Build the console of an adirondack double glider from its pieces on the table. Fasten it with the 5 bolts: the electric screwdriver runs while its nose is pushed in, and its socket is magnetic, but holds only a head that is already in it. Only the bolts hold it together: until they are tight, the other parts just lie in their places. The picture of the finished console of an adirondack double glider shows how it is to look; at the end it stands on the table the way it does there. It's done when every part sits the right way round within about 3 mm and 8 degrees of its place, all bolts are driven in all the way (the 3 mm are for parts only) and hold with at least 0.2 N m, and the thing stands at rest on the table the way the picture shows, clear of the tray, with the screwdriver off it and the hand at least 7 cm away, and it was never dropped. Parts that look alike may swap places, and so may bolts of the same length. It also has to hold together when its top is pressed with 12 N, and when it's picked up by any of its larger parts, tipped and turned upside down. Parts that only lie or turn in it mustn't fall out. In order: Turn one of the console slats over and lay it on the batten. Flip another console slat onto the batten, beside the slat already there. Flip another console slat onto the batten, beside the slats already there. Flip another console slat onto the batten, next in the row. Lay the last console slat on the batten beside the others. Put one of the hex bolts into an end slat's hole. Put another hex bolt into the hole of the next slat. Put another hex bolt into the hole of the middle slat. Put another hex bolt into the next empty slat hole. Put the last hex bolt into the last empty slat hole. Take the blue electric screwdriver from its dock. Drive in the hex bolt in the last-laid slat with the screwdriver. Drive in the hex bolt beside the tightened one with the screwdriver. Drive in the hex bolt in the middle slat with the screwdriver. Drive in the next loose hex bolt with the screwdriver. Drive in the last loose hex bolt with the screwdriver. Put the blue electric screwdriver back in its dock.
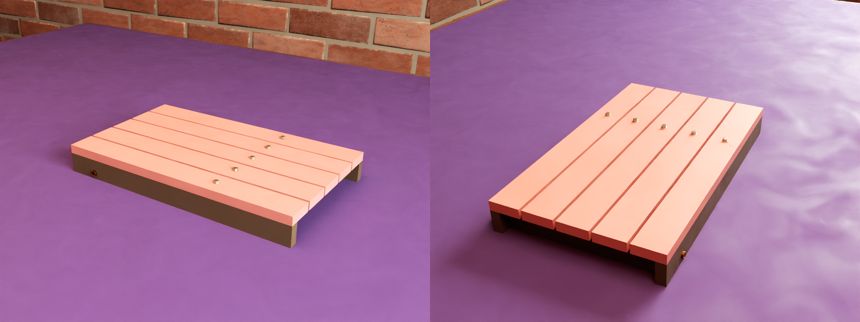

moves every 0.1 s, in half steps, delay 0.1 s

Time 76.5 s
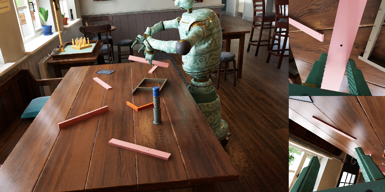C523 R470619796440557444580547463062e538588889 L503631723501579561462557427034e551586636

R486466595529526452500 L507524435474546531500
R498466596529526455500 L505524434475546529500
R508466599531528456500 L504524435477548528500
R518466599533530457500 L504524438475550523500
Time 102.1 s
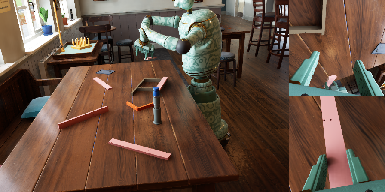C523 R500639799514586550597499475034e503567836 L486615708483583553414461532061e551584636

R449416461463492509500 L513526592554518508500
R450416460459490511500 L511522578545514507500
R450414457456488515500 L507516558534510505504
R455414453452488517500 L505506534520506503500
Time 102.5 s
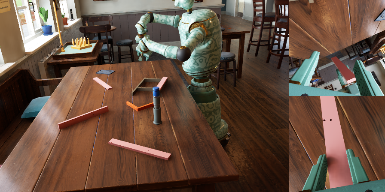C523 R487619789503598519599501483034e507562847 L488621727488557581420446526065e552598639

R459418449448486519500 L503502512509502502497
R464428448446486522500
R469440449448486523500
R479454449446486525500 L502500501
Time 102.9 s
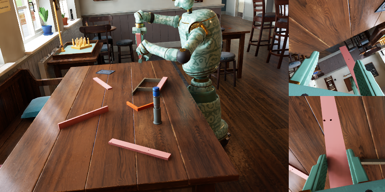C523 R480605779490598485599509490034e508564853 L488621729488554583420445525062e552600639

R490468447446486525500e509576532
R504484448446486525500
R513498450448486526500
R522514451447488527500
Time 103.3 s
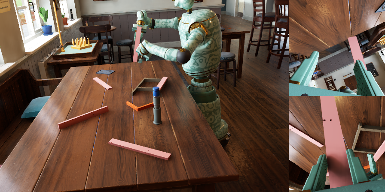C523 R478599768477582448597524494034e510578860 L488621729488554583420445525062e552600639

R533526453445488529500
R542538454447490530500
R549546455448490529500
R555552457448490529500
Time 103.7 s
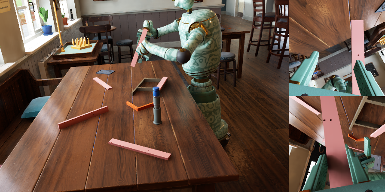C523 R484605759467551420590542489034e519602865 L488621729488554583420445525062e552600639

R560558460450492530500
R555552467458496526500
R544540475468496519500
R528524486482498511500
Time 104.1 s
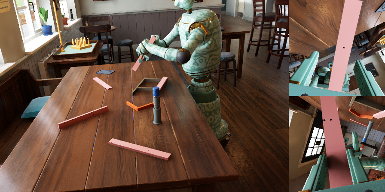C523 R495615751464516408581554478034e538628866 L488621729488554583420445525062e552600639

hold
hold
R503500500
R503500500498498499500
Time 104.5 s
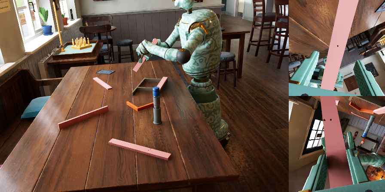C523 R497617750465510407580555475034e544633865 L488621729488554583420445525062e552600639

hold
hold
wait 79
L504500508
L508502523501502498500
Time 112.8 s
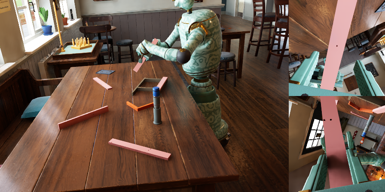C523 R497618750465509407580555476034e544632865 L488621729488554583420445525062e552600639

L511506538
L511508548501500498500
L511508546501500498500
L508508536
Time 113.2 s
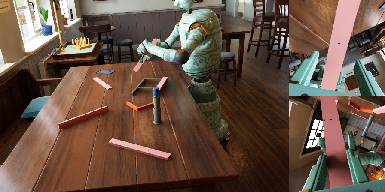C523 R497618750465509407580555476034e544632865 L490622736490554584420445525062e549602642

L503508525
L501508518
L500508510
L501504506
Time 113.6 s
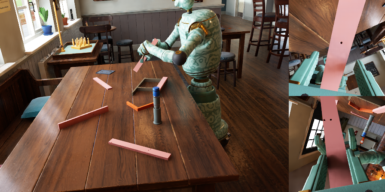C523 R497618750465509407580555476034e544632865 L491624742490553584420446525062e546604645

L502500501
hold
hold
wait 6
L500498500500500500460
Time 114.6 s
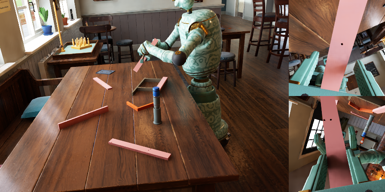C523 R497618750465509407580555476034e544632865 L491625743490553584420446525062e546605645

L500498500500500500460
L502500501500500500460
L502500501500500500490
L502500501500500500490
L502498501500500500490
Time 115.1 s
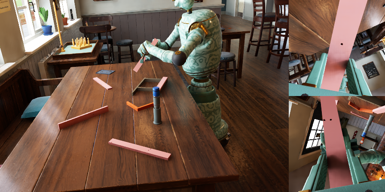C523 R497618750465509407580555476034e544632865 L491625743490553584420446525034e546605645

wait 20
R501500498500502500518
hold
L500500500
hold
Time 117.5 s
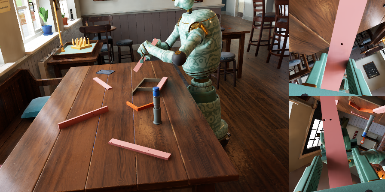C523 R497618750465509407580555475052e544633865 L491625743490553584420446525034e546605645

L501498498
R506498515 L503492490
R513496535 L502486477
R511494558504500501500 L506496452488498493500
R503492572511500498505 L508516426471498485500
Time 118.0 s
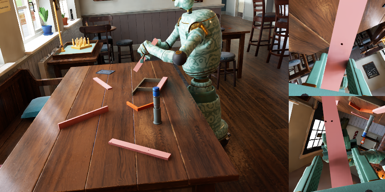C523 R498618753465509407580555475052e546631869 L491624740490553584420446525034e547604644

R476490575521502496500 L508534406457498480500
R446490572530504493503 L508546396450496477500
R429490571537506491500e463406539 L509550389445492476500
R428490576540506490500 L510550387442492477500
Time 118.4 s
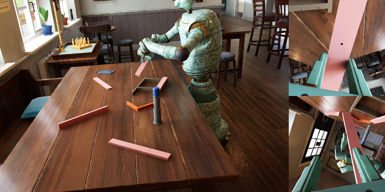C523 R494616769464523410581556482055e544614883 L493630722496575566413465535034e549596639

R432488579542506491500 L511548386443492479500
R434486583544506491504 L511546386442490481500
R441486588548506489500 L510544384440490483500e492474501
R448486591550506487500 L507542388442490484500
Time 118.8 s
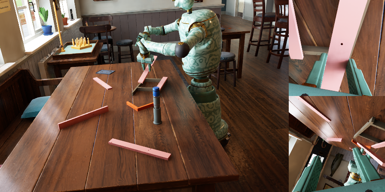C523 R477613788462555426585553496059e537594888 L495641696507596527407497536034e549588638

R459484597550506487500 L507534405451492488500
R472484604552506487503 L507526428463494492500
R485482609555504484500 L504514458478496496500
R497480610555504484500
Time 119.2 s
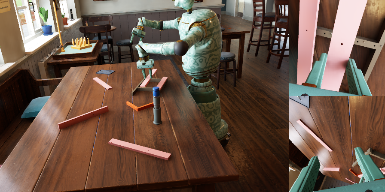C523 R470610806465578448589545509062e534586887 L496648679514599499406514530034e548587638

R508480609555504484500 L500500497497500500500
R515480606555504484500
R517482590545504487500
R513488565533504490500
